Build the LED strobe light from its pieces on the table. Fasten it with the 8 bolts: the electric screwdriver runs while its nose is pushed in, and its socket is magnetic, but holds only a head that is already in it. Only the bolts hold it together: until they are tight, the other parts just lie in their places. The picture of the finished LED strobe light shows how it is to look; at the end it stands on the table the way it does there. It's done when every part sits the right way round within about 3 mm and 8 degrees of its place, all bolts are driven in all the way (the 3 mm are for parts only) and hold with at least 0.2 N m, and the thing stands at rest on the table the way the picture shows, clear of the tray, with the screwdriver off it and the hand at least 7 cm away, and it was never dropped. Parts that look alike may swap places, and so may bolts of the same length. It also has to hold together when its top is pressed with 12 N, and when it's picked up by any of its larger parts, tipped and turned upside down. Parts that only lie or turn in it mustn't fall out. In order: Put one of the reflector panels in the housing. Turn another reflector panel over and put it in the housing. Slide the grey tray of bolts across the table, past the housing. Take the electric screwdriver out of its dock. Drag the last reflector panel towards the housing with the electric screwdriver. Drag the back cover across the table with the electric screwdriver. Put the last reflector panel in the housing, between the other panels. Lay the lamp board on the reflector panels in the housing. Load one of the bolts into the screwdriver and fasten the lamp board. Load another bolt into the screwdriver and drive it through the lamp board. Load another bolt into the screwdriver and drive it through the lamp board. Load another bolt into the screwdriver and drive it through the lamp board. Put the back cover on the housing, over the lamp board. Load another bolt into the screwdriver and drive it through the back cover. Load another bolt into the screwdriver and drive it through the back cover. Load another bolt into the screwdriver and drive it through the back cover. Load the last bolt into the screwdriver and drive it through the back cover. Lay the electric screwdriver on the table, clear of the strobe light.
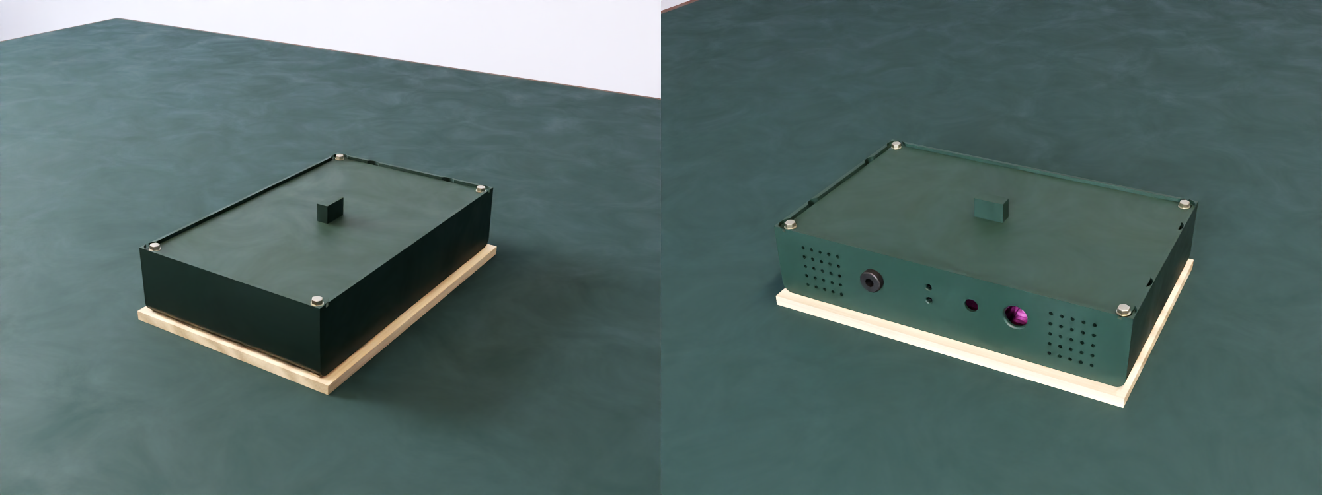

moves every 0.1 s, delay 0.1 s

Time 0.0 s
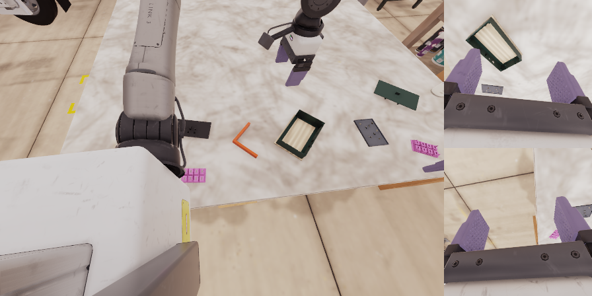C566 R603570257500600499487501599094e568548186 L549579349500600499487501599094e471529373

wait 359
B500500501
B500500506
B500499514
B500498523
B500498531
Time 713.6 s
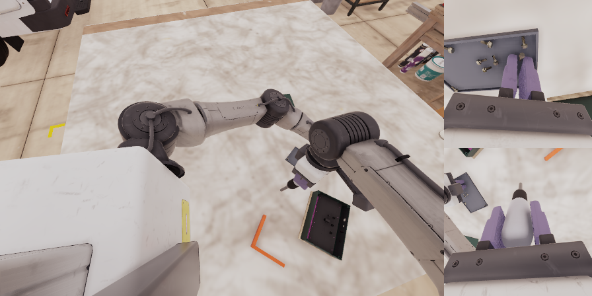C566 R558603271513597481418500443034e563543201 L610674302496600498550500414002e540601331

L500502500500500500497
hold
hold
L500502499500500500504
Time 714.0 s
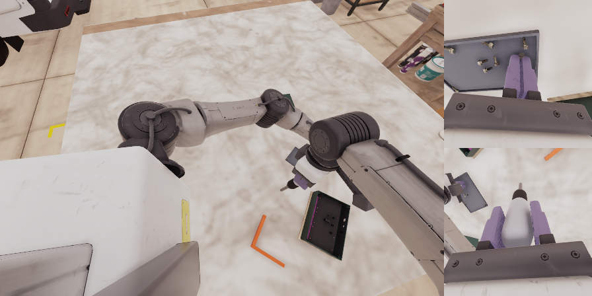C566 R558603271513597481418500443034e563543201 L610674302496600498550500414002e540601331

hold
hold
hold
hold
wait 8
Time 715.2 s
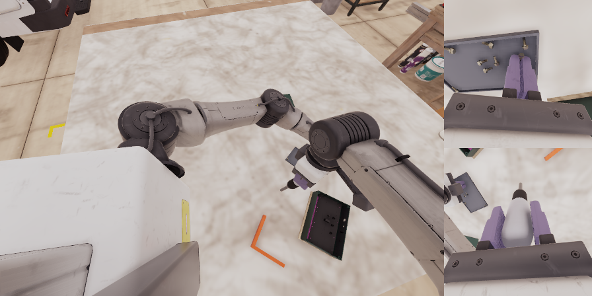C565 R558603271513597481418500443034e563543201 L610674302496600498551501414002e540601331

hold
hold
hold
hold
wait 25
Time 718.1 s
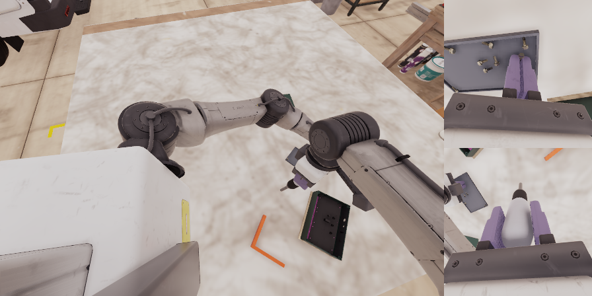C565 R558603271513597481418500443034e563543201 L610674302496600498551501414002e540601331

hold
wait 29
L500501499
R501498501500497500500 L500496500
R501498502500493500500 L499489500500499500500
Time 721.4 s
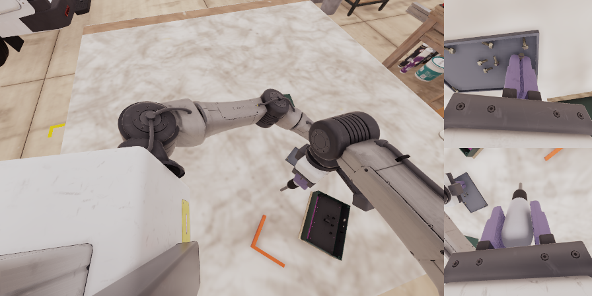C566 R558603271513597481418500443034e563543201 L610674302496600498550501414002e540601331

R503497504500486500500 L498481501502493499500
R505496506500480500500 L496477502504485497500
R507495507500475500500 L493483502506477495500
R507495508500471500500 L491492502508471494500e496492512
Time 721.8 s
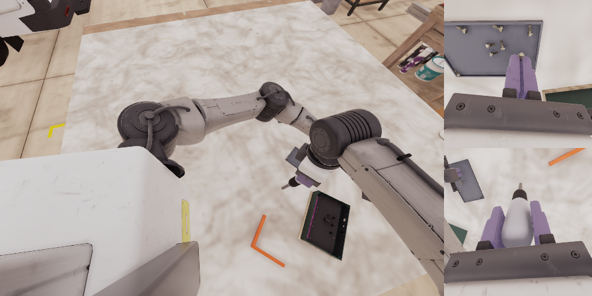C566 R560601273517597485434500425034e563543201 L609666302499600502563502422002e539598335

R506494508500470500500e500500498 L490498502509469494500
R506494508500470500500 L490498502509469494500
R507494508500471500500 L490497502509468495500
R506495507500471501500e502501496 L489499503510468496500
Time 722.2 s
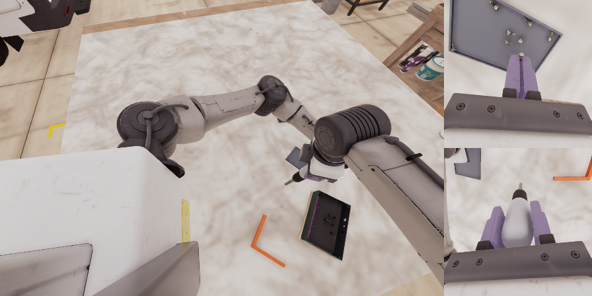C566 R563599277521598494472500404034e563543201 L604664303504599516591503459002e537595339

R506494507500470501500 L488499503511468498500
R506494508501470500500 L488499503511468500500
R506495508501470500500 L488499502511468501500
R506497507500472500500 L487498502511468502500
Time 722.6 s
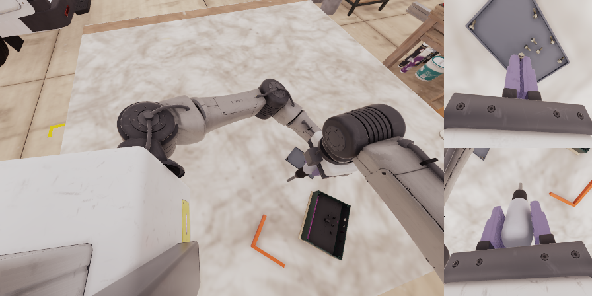C566 R566597281521598504516501401034e564545199 L599664305494595532600504506002e538596337

R505507505500480500500 L486498502511468503500
R503516503500489500500e502509500 L486498502511468504500
R501514502500495500500 L486498501510468505500e506503487
R500506501 L486497500509468506500e507499488
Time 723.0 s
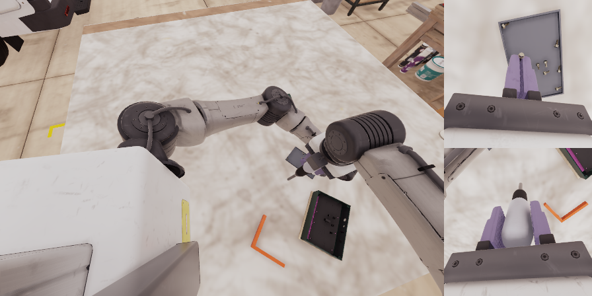C566 R567602283518598509542501409034e566549198 L592663306469587539582504557002e541599331

L486497500508469507500e508493489
L486497500507469509500e509490491
L486496499505468510500e508488491
L487496499505468510500e505492493
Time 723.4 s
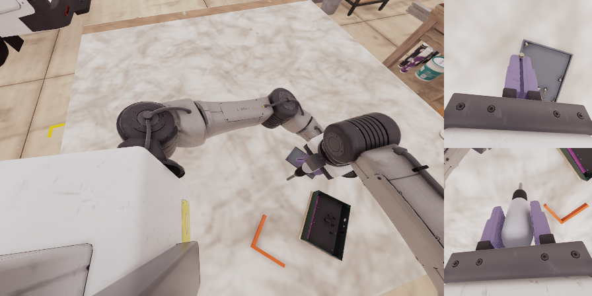C566 R567602283518598509542501409034e566549198 L587661306446578530552504585002e544596327

L488496498504468510500e503495496
L487498497503468510500
L487496496501469511500
R500499500 L488497497500470511500
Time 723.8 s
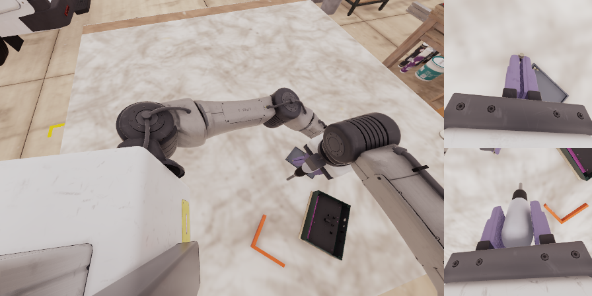C566 R567602283518598509542501409034e566549198 L581660305426568503506503600002e545595326

L493498498499480507500
Le498500503
L501500499500499500500
hold
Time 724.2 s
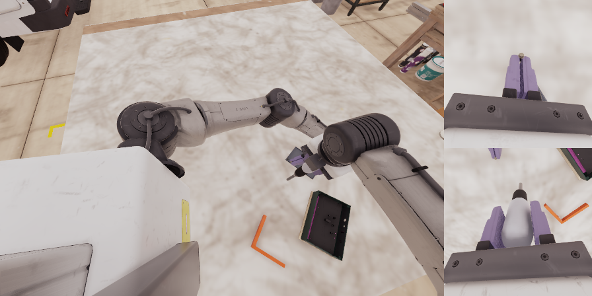C566 R567602283518598509542501409034e566549198 L579660304422561484483504598002e542598329

hold
hold
hold
hold
L500500500500499500500
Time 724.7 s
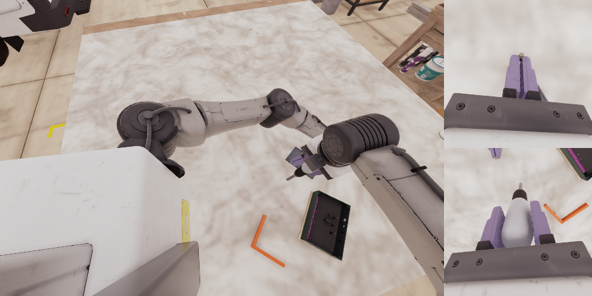C566 R567602283518598509542501409034e566549198 L579660304422561484483503598002e543598329

L496499499499490503500
L491497497497477508500
L489497497496469510500
L490497497495468510500
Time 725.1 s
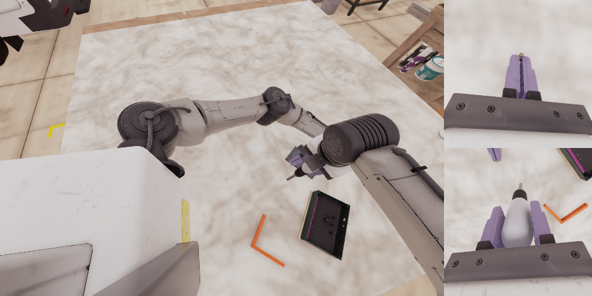C566 R567602283518598509542501409034e566549198 L577659303424555466461504592002e540599332

L492497496494468509500e475508531
L493497496492467509500
L493496497491467508500
L492497498490468506500
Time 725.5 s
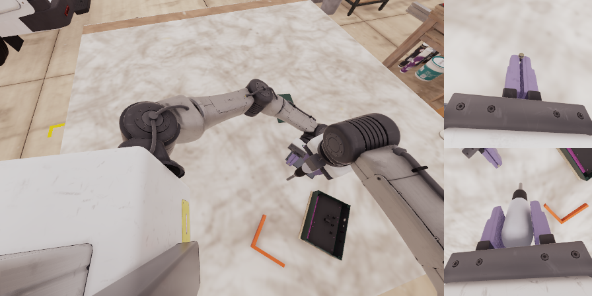C566 R567602283518598509542501409034e566549198 L573657301446538425419503559002e525604349

L494497498490468505500
L495497498489467504500e450518528
L496497496489468503500e446524522
L495498493490470503500e446526515
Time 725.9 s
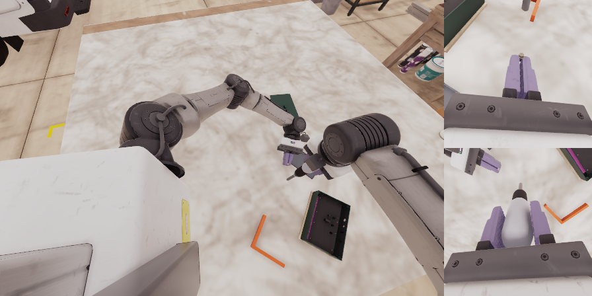C566 R567602283518598509542501409034e566549198 L570656300480525405402503521002e511608358

L498499481492476503500e459526504
L502500468494484502500e476526493
L505502463497491500500e490524487
L504503468
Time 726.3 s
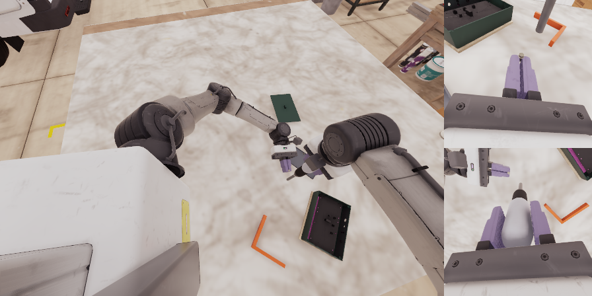C566 R567602283518598509542501409034e566549198 L570656291508515401400499491002e494619360

L501503480
L501501492
L501500498
hold
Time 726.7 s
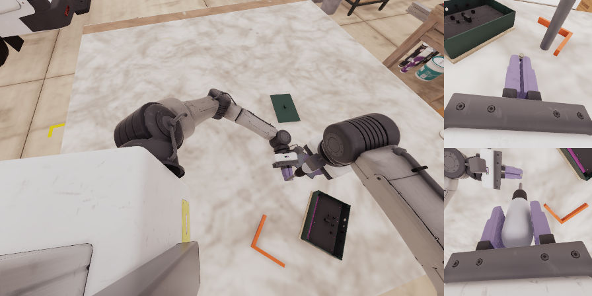C566 R567602283518598509542501409034e566549198 L571657283510514402401500489002e494624357

hold
hold
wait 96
R500499500500502500500
R500499500500506500500
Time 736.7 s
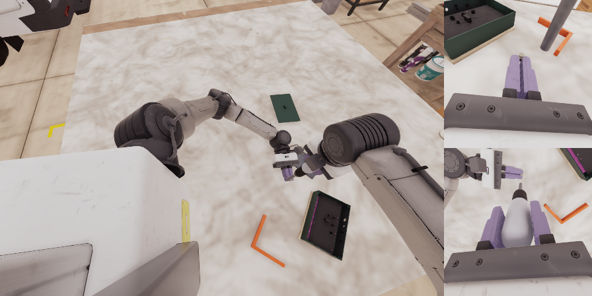C566 R567602283518598509541501409034e566549198 L571657283510514402401500490002e494624357

R500499500500514500500
R500499500500522500500
R500499499500527500500
R500499499500530500500e495494510
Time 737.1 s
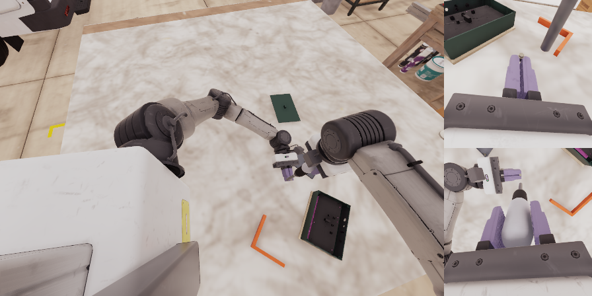C566 R567602282520598504518501402034e565549200 L571657283510514402401500490002e494624357

R501499499500532500500
R500498499499532500500
R500498499500532500500
R499499499500533500500e496497509
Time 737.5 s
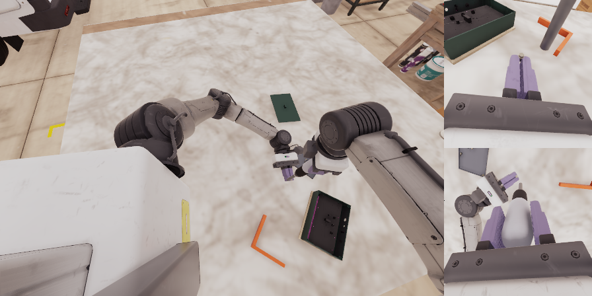C566 R567602281520598493465500406034e563547205 L571657283510515402401500490002e494624357

R499500499500533500500
R499499500500532500500
R499499500500528500500
R499499500500522500500e497498506
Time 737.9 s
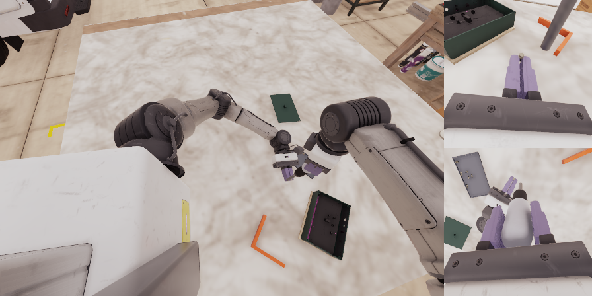C566 R566602281515598484427500432034e561547208 L571657283510515402401500490002e494624357

R499499500500514500500
R500498500500507500500
R501499499500503500500
R501499500
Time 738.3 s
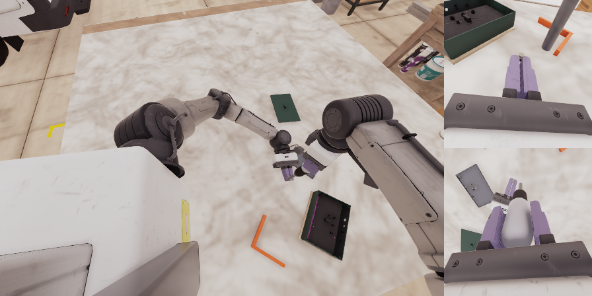C566 R566602281512598482418500443034e561546209 L571657283510514402401500490002e494624357

hold
hold
R500499500
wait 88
R501499500
R506500501
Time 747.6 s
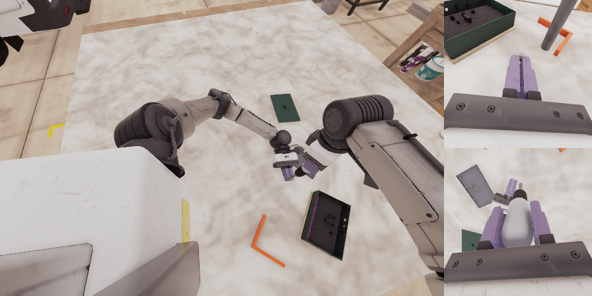C566 R566602281512598482418500443034e561546209 L571657283510514402401500490002e494624357

R511501502
R514503503
R513504502
R507505501
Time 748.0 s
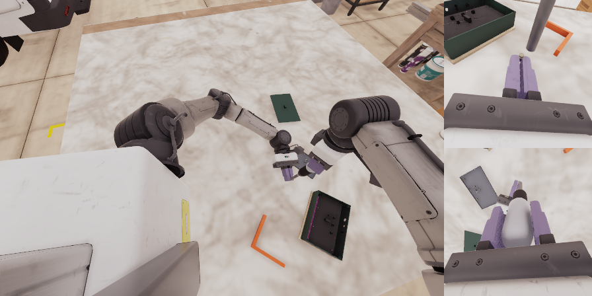C566 R571603282512598482418500443034e561548210 L571657283510515402401500490002e494624357

R502504501 L500499500
R500503501
R500502501
R500502500
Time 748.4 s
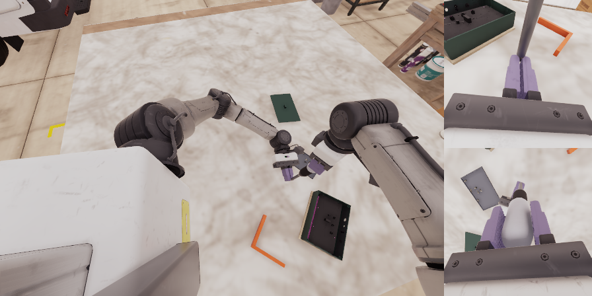C566 R572605282512598482418500443034e561549210 L570657283510515402401500490002e494624357

R500502500500497500500
R500501500500487500500
R501501501500478500500e501498496
R501501500500474500500
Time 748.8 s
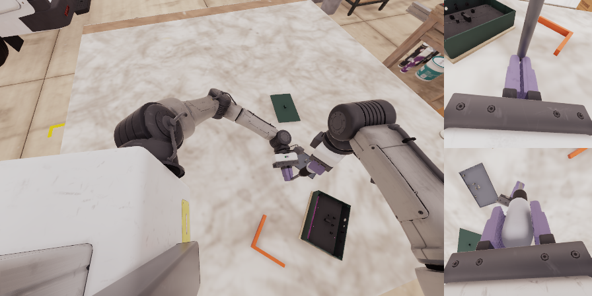C566 R572605282515598485429500430034e561549209 L570657283510515402401500490002e494624357

R501501500500473500500
R501501500500473500500
R501502501500473500500e503499494
R501502501500473499500
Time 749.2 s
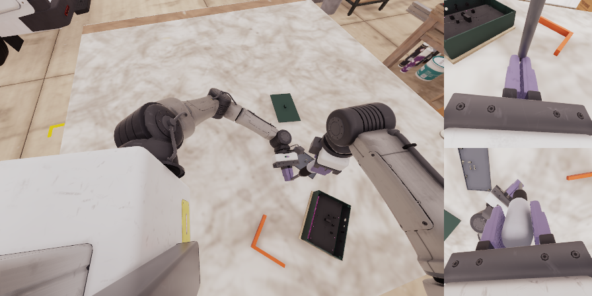C566 R572605282519598491458500409034e562549207 L570657283510515402401500490002e494623357

R501501500500473499500
R501502500500474500500
R501502500500474500500
R500502500500473500500
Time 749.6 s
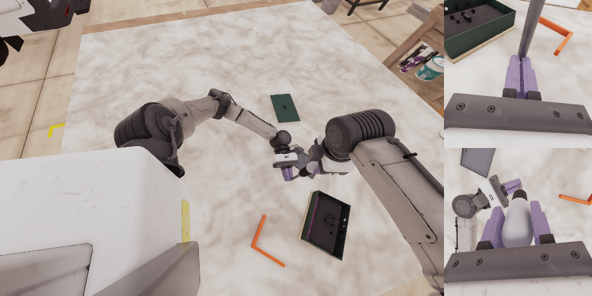C566 R573606283521598499496500400034e564550203 L571657283510515402401500490002e494624357

R501501501500473499500e503502492
R501502501500473499500
R501502501500477500500
R500502500500487500500
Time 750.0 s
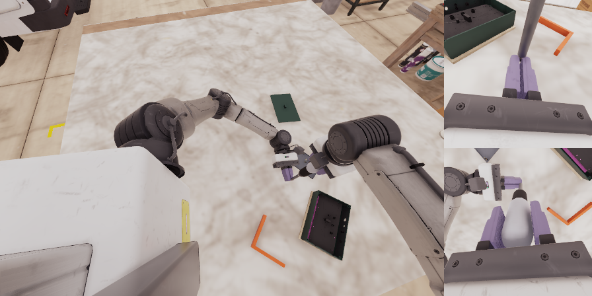C566 R573606284519598507535500406034e565551200 L571657283510515402401500490002e494624357

hold
hold
R501501500500500500500
hold
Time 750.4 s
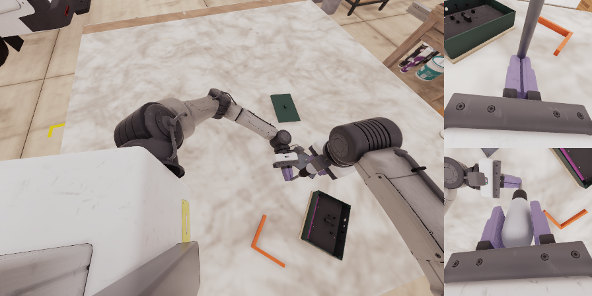C566 R573606284519598509542500409034e566552199 L570657283510515402401500490001e494624357

hold
hold
hold
hold
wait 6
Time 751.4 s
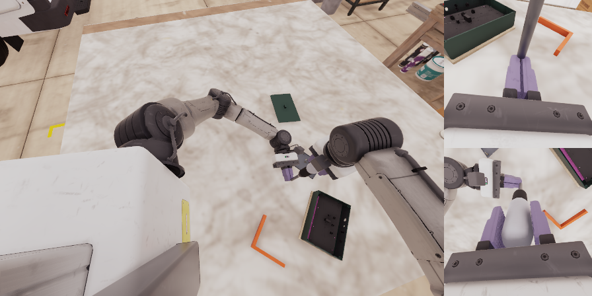C566 R573606284518598509542500409034e566552199 L571657283510515402401500490001e494624357

hold
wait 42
L500500500500500500514
L500500500500500500508
hold
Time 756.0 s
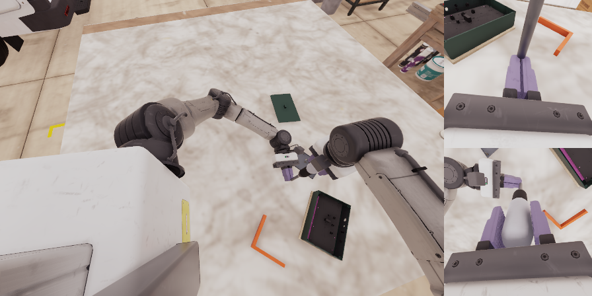C566 R573606284518598509542500409034e566552199 L571657283510515402401500490001e494624357

hold
R499500501
hold
L500500501500500500497
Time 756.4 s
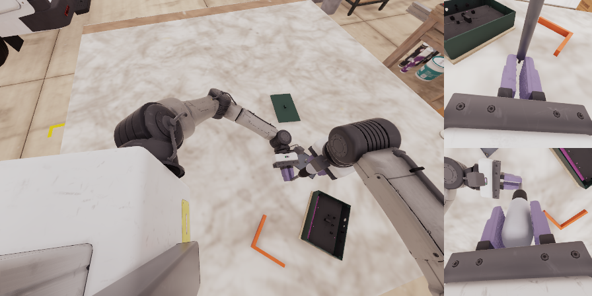C566 R573606284518598509542500409034e566552199 L571657283510515402401500490009e494624357

R500496500
R500493500 L500500500
R500489500
R500486500
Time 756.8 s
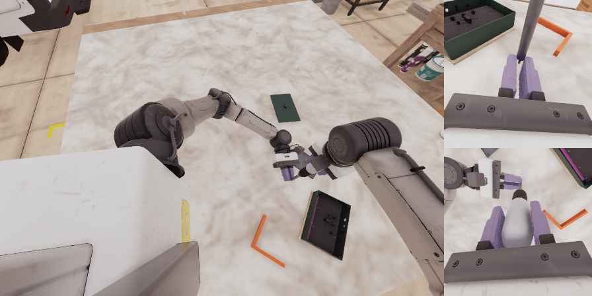C566 R573606284519598509542500409034e566552199 L571656283510515402401500490008e494623357

R500488500 L500502500500500501505
R500494500 L500501500
hold
L500500500
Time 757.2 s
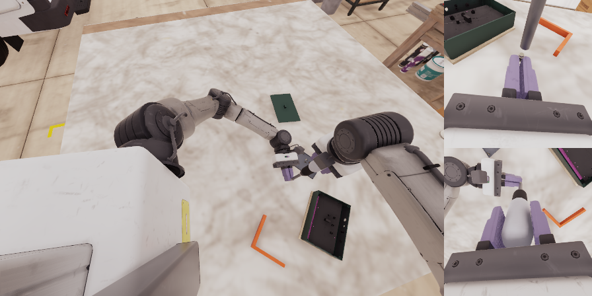C566 R573602284518598509542500409034e566550199 L571657283510515402401499490007e494624357

hold
hold
hold
hold
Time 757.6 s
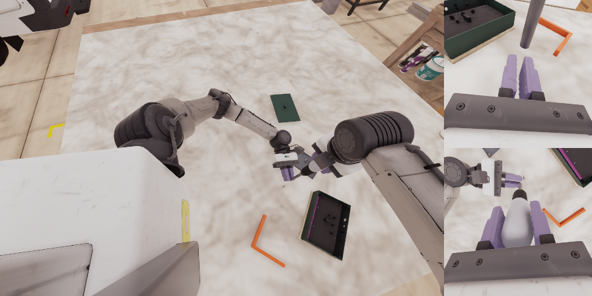C566 R573602284519598509542500409034e566550199 L570657283510515402401499490008e494624357

hold
hold
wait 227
R500498497500502500500 L500500500502502499500
R499497492500505500500e501493494 L500500500504504497500
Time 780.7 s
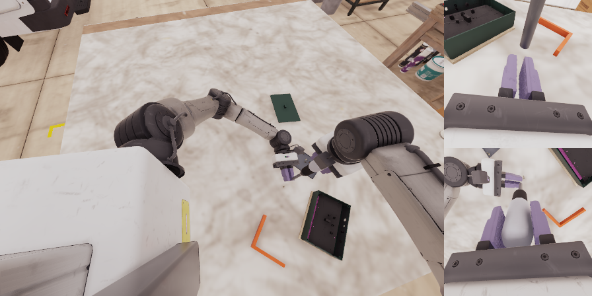C566 R573602284519598509542500409034e566550199 L570657283510515402401499490008e494624357

R498495482500511500500 L500500499509507494500
R498494471500518500500 L500501498515511491500
R496493462500523500500 L501501498520515488500
R495491456500527500500e502486467 L501501498522517487500
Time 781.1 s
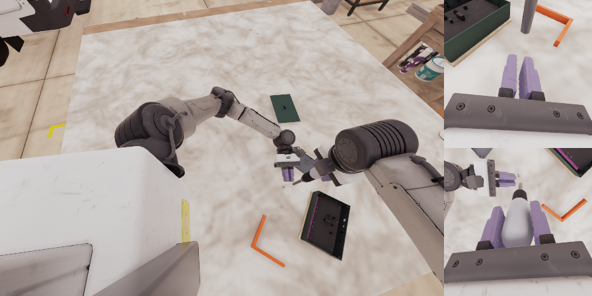C566 R572601274520598505522500402034e567547189 L570658283500531405401510504008e501619358

R495490453500529500500 L500501499523517486500
R495491453499530501500 L500501500524517486500
R494491454499530501500e498486466 L500501500524518486500
R493492455500529500500 L501501500523518487500
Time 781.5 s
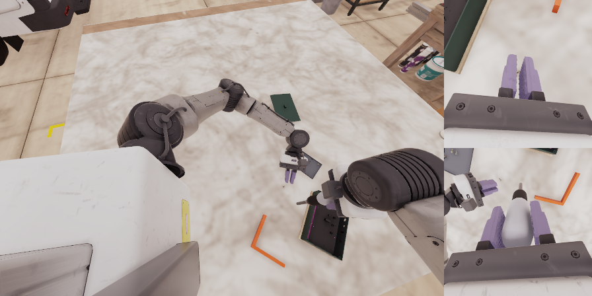C566 R570597256521598497485500401034e567542178 L570658282488559420408523531008e507612359

R493492454500529500500 L502501500523518487500
R494492454499530500500 L502501500523517487500
R494491454499530500500e493489464 L502500500524517486500
R493490455500529500500 L502499501524518486500
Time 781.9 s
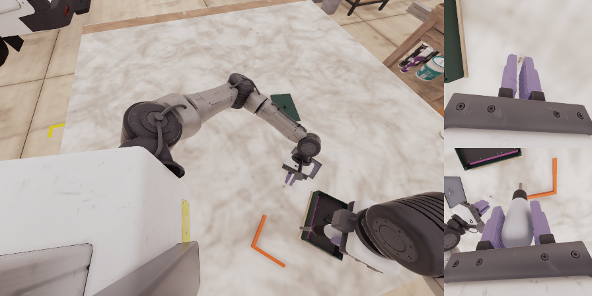C566 R566594237518598488445500417034e566537163 L571658282485585449425524561008e516605356

R494495463500524501500 L503499501523518487500
R496504474500516501500 L503499501523517487500
R497507487500509500500 L503498501520515488500
R499504496 L503498501516512490500
